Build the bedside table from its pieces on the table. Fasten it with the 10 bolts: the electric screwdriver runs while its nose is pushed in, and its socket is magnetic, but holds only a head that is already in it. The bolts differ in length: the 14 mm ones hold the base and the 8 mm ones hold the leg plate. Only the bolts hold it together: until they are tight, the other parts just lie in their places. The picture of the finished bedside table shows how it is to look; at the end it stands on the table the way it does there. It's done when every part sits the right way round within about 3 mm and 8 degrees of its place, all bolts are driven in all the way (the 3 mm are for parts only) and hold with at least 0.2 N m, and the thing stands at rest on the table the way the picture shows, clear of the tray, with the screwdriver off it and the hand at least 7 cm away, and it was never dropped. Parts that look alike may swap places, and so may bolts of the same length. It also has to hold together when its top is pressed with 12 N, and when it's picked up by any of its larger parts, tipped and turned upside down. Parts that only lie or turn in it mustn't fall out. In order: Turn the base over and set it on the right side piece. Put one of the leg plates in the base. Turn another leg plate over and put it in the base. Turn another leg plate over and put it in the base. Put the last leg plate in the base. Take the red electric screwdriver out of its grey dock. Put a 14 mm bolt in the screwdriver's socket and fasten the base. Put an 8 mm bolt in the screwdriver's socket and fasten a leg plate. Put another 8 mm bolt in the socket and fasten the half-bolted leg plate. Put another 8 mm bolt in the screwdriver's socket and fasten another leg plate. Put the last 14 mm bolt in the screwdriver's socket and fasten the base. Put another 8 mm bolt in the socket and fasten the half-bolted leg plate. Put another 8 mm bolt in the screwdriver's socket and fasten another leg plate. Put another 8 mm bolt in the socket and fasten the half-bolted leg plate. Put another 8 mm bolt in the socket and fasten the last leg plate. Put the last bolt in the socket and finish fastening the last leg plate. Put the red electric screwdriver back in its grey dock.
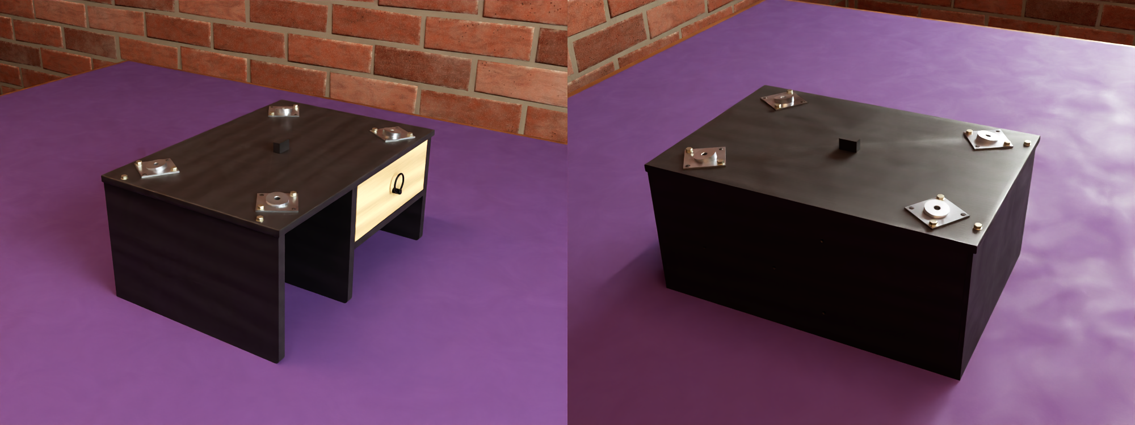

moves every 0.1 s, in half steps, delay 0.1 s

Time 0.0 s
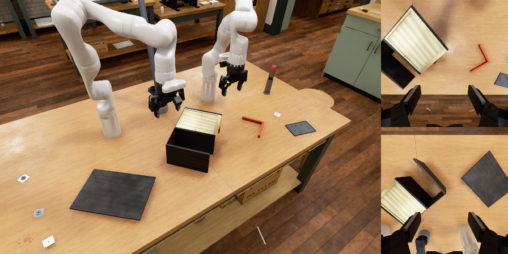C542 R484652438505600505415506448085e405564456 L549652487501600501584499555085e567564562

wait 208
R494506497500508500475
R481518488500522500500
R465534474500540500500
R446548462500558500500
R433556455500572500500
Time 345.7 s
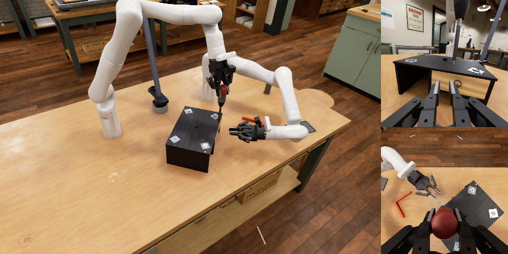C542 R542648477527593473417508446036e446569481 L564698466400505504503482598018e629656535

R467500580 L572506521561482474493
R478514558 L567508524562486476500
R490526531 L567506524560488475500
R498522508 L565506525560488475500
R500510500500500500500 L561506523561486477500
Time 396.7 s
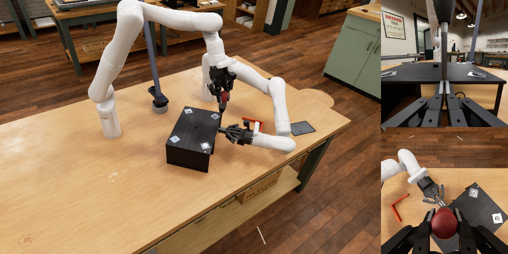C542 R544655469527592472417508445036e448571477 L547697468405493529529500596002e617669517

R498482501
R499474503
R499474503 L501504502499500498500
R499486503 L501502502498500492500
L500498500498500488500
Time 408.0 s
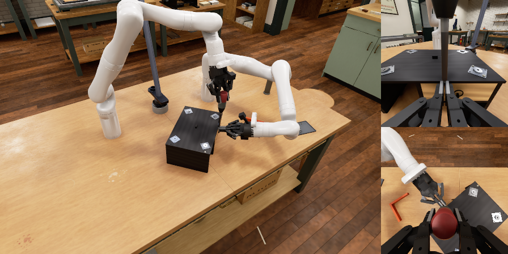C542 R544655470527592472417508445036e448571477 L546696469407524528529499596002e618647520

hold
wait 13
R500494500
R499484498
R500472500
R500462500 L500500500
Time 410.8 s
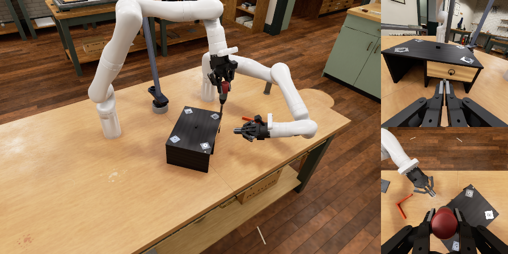C542 R544643470527592472417508446036e447570478 L569697466408530525517476595002e619647521

L567512524557472463500
L567514529558472460500
L569510528556470461500
L568512526555468464500
L567514524554464465500
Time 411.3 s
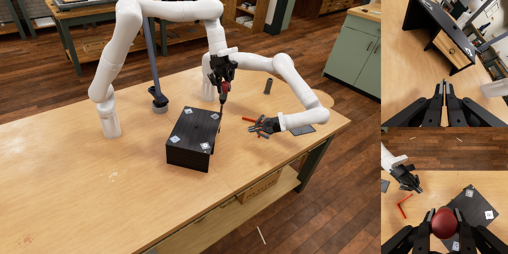C542 R544643470527592472417508445036e447570478 L589702472416550521473428564002e619636525

R500498500 L566514523551462464500
L568514526548458463500
L566516527547454464500
L567512529545452465500
L567512529545452465500
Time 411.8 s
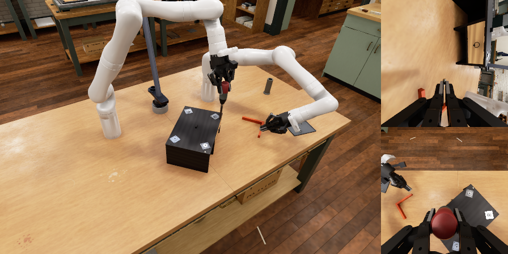C542 R544643470527592472417508446036e447570478 L608707480427566516434425508002e618626529

L564512528543452466500
L563510526541452467500
L565508525540450468500
L564512524536446470500
L565512525532442471500
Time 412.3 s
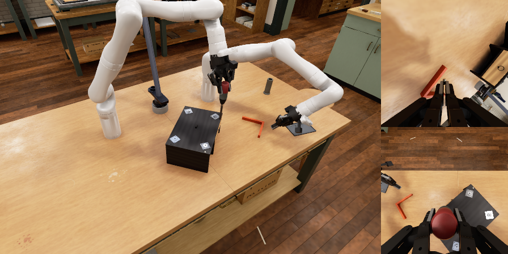C542 R544643470527592472417508445036e447570478 L625710487440579513426450455002e616619531

L566512527527442471500
L563510526525442472500
L562510525525442472500
L561510523526442474500
L562508525524444473500
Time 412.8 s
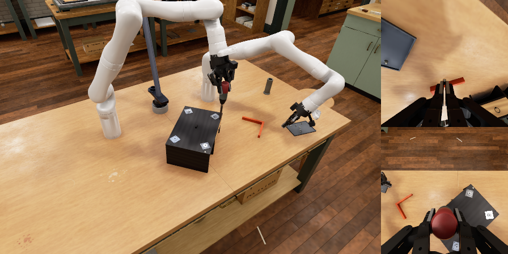C542 R544643470527592472417508445036e447570478 L644713497457590506460487409002e614612534

L562510525522442474500
L565508525518438476500
L565510525512436477500
L565512525510434476500
L566512523508432477500
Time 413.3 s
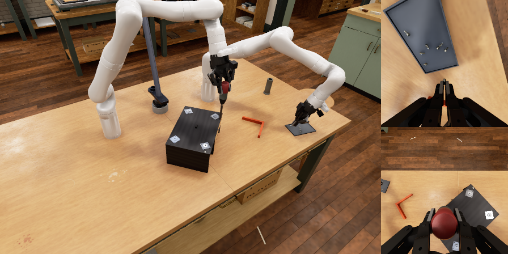C542 R544643470527592472417508446036e447570478 L661715507475597501517506402002e612608535

L563512522506432478500
L564512524506434478500
L558510522506436478500
L555516520504442479500
L549528518504448482500
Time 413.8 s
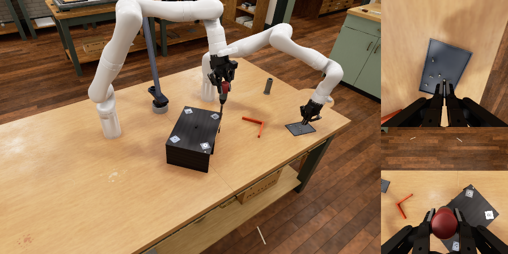C542 R544643470527592472417508445036e447570478 L673717514493600498567503426002e610607534

L534536515502462487500
L515538506502482495500
L505528502501496497505
hold
hold
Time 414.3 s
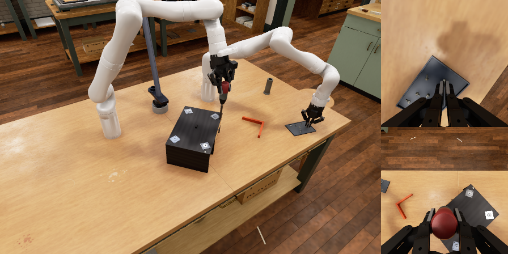C542 R544643470527592472417508445036e447570478 L679725517501600498582498443003e611610532

L499500498
hold
hold
hold
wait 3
L503492501
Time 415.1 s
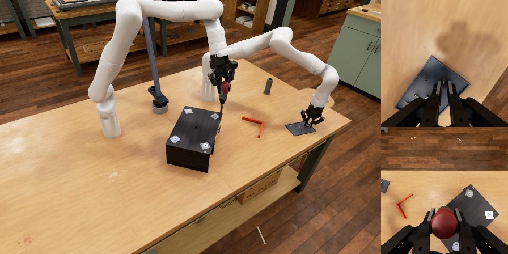C542 R544643470527592472417508445036e447570478 L679725516501600498582498443011e611610532

L503480501
L503472501
L500470500
L500478500
hold
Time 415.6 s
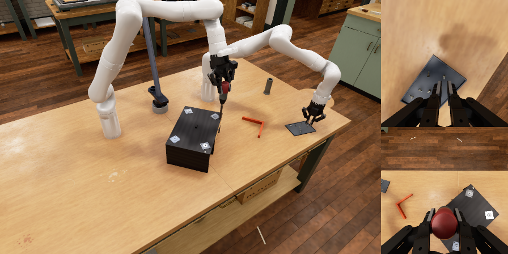C542 R544643470527592472417508445036e447570478 L679718517501600498582498443011e610607533

L500500500
hold
hold
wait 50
L497512499
L494526497
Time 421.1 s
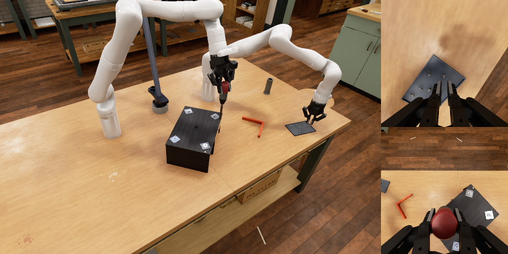C542 R544643470527592472417508445036e447570478 L679719517501600498582498443011e610608533

L494532497
L497524499
L501514502
L500512500
L500506500
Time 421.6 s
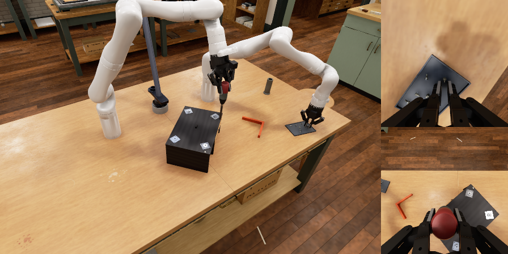C542 R544643470527592472417508445036e447570478 L678725516501600498582498443011e611610531

L500502500
hold
L500500500500498500496
hold
L500502500
hold
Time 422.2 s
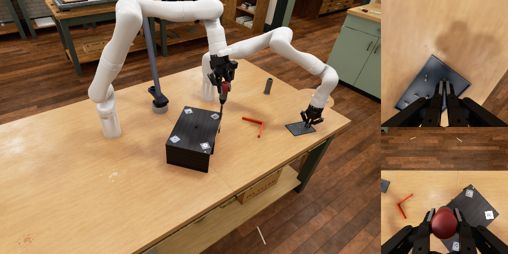C542 R544643470527592472417508445036e447570478 L678725516501600498582498443003e611610531

hold
hold
hold
L500496500
L500500500
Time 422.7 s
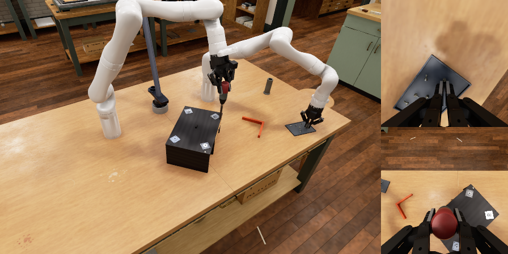C542 R544643470527592472417508445036e447570478 L678725516501600499582498443004e611610531

hold
L500502500
hold
hold
L500502500
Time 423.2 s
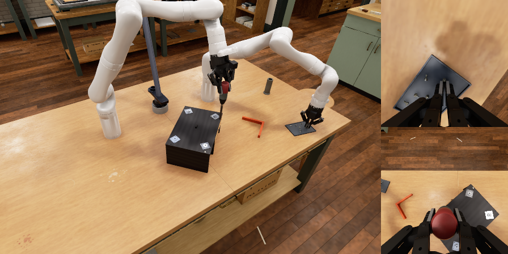C542 R544643470527592472417508445036e447570478 L678725516501600498582498443003e611610531

L500504500
hold
L500500500
L500506500500502500497
hold
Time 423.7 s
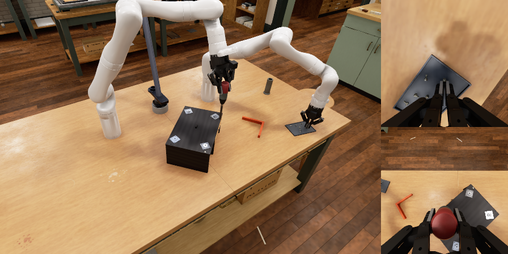C542 R544643470527592472417508445036e447570478 L678725516501600499582498443003e611610531

L500506500500500500500
hold
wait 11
L498502501
L498484501
L496460500501502502500
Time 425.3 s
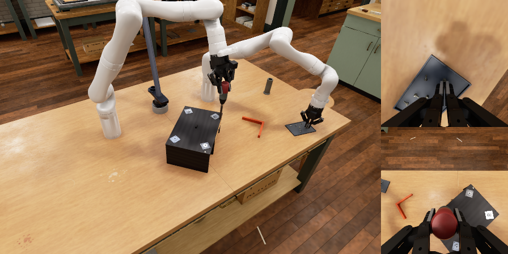C542 R544643470527592472417508445036e447570478 L677724517501600499582499443002e611610531

L491432496499512503500
L480424489497524506500
L462438485496540514500
L446456482496554518500
L435470479495562519500
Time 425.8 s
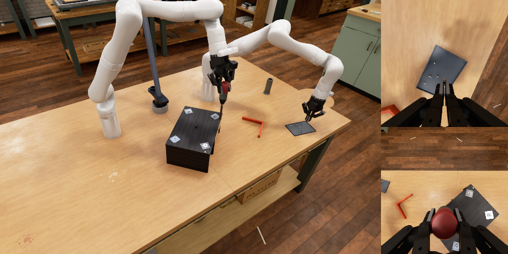C542 R544643470527592472417508445036e447570478 L670708512490599497558503419002e608602536

L433478476496564521500
L432484477496566521500
L432488474495568524500
L432490474492568523500
L431490475490566524500
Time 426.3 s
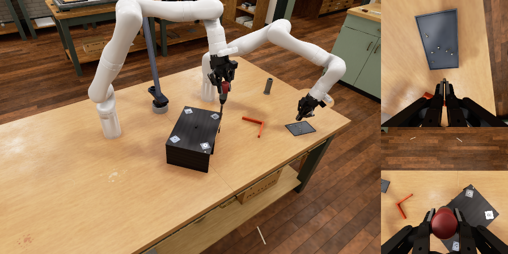C542 R544643470527592472417508445036e447570478 L654705504471596503499503400002e608603535

L433488476486564524500
L435488475482560524500
L433488476478558526500
L431488475475558528500
L433488476475560528500
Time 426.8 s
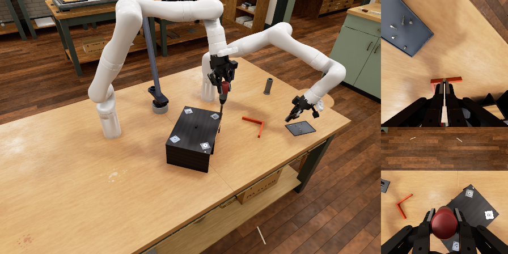C542 R544643470527592472417508445036e447570478 L638703495455589506451482415002e610605535

L434488477475560528500
L432488477473560529500
L430488478470560528500
L430488478467558530500
L430488478465554531500
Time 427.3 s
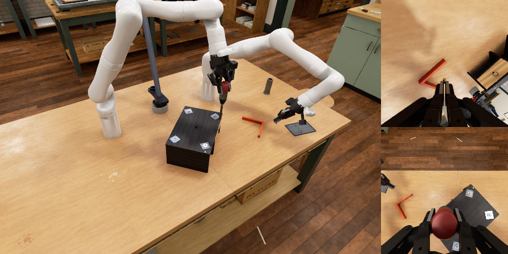C542 R544643470527592472417508445036e447570478 L619700487439578514424448462002e612610532

L432488477461550533500
L431484475457548534500
L431486475455548535500
L431486475453548536500
L430486473453550536500
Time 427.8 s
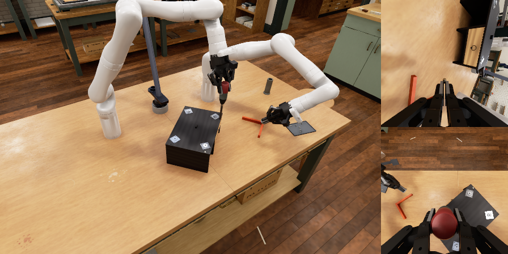C542 R544643470527592472417508445036e447570478 L597695478424562518444422528002e615617531

L430486473453548536500
L427484472452544537500
L429486476449538536500
L429486476446532538500
L429486476444530539500
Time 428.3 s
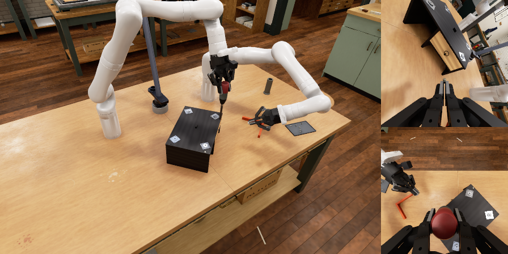C542 R544643470527592472417508445036e447570478 L579690472415547523483435574002e617626527

L432488477443528537500
L428488479443528537500
L427488477444526539500
L425488478447526537500
L426496487457520529500
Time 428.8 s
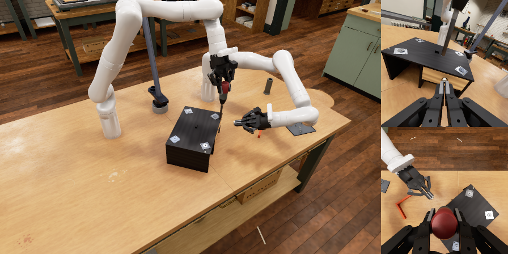C542 R544643470527592472417508445036e447570478 L560686467408529526521482596002e618638523

L426502496471514521500
L440508504484508512500
L454508508493504504500
L479506507
L495502503500498500500
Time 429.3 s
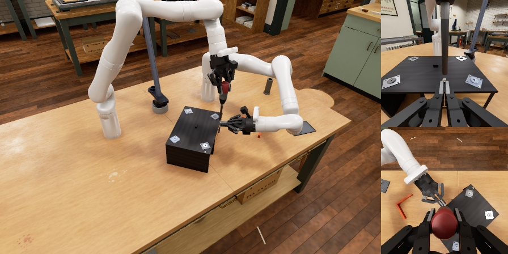C542 R544643470527592472417508446036e447570478 L546687469407524529530500595002e617641521

hold
hold
hold
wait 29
R500508500 L500508500
R498526501 L498522501
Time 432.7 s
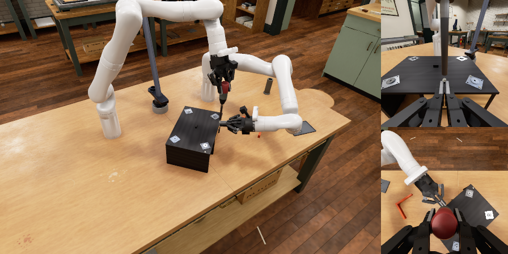C542 R544643470527592472417508445036e447570478 L546687468407524528529500596002e618641521

R497538499 L498534501
R497540499 L498534501
R499532498 L500526500
R500526500 L500518500
R500516500 L500510500
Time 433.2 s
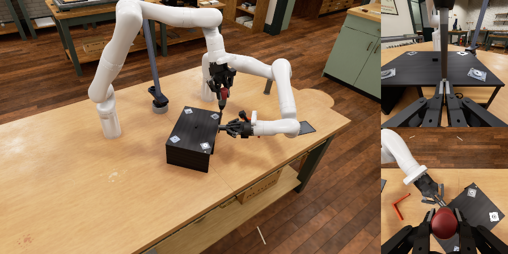C542 R544652470527592472417508446036e448571477 L546694469407524528529500596002e618646520

R498510501
R498506501 L500502500
R500506500
R500510500
R500512500
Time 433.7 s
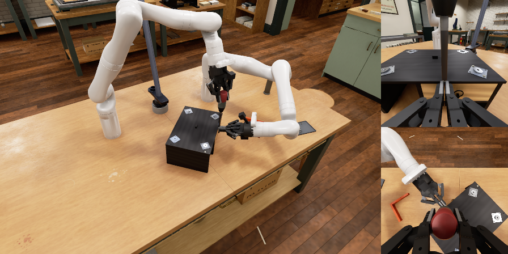C542 R544655470527592472417508445036e448571477 L546696469407524528529499596002e618647520

R498512501
hold
R500510500 L497496499500500504500
L497496499503500510500
L497498499504500516500
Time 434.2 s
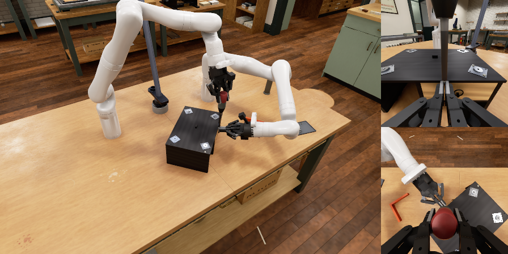C542 R544656470527592472417508445036e448571477 L546696469407523528529500596002e618649520

R502508499 L498498501506500519500
L498500501506500519500
R503510498 L497498499505500518500
L497496499503500514500
hold
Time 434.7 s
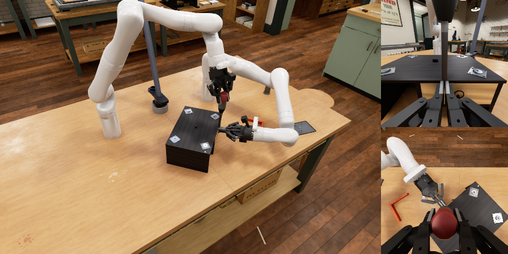C542 R544656469526592472416507446036e449572477 L546697468405507529529499596002e618660518

R500504500
R500496500
R500494500
hold
hold
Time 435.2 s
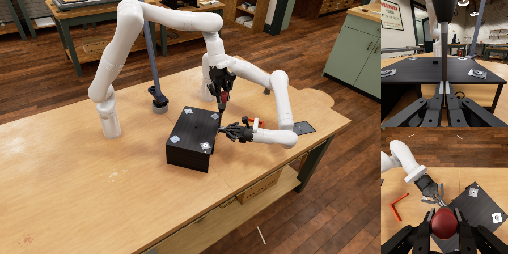C542 R544655470527592472417508446036e448571477 L546697468404506529529500596002e618660518

hold
hold
hold
hold
hold
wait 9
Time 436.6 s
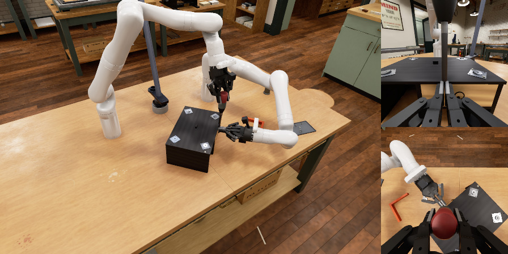C542 R544655470527592472417508445036e448571477 L546697468404506529529500596002e618660519

hold
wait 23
L500500500500500500512
hold
hold
hold
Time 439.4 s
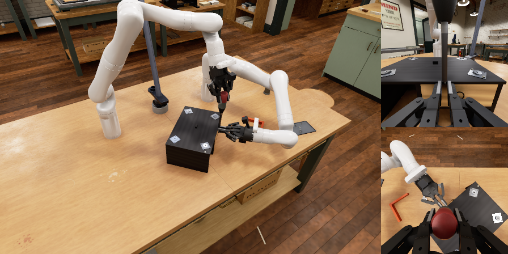C542 R544655470527592472417508445036e448571477 L546697468404506529529500596018e618660518

hold
hold
R500490500 L511500496500494500500
R502478499 L531500489500484500500
R498468497 L557498484500474496500
R487462493 L577492482500468488500
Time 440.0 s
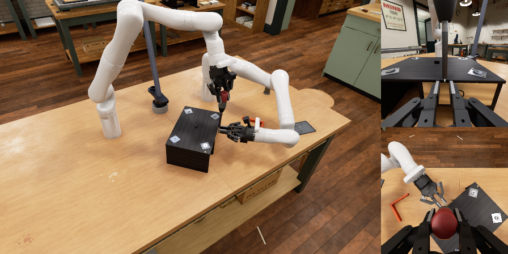C542 R544652469527592472417508445036e448571477 L553696467402506519519499598018e622659524

R465468483 L591484485501470474500
R439478473 L597478496504478459500
R418492464 L596468508511486446500
R410492463 L601464516519486441500
R409490462 L599460517528482440503
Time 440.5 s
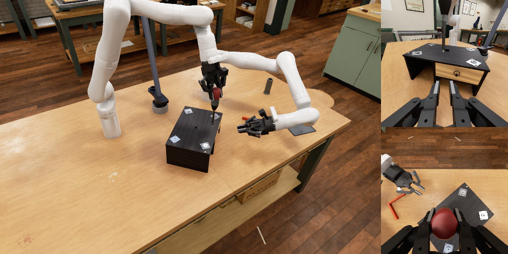C542 R530647463527592472417508445036e430563476 L574690467407538503500491600018e625631538

R409492462 L596462519534476442503
R409494462 L593462518538470446503
R409492464 L590462518541462451496
R413498464 L583464517540456457500
R421508466 L575464515538452462500
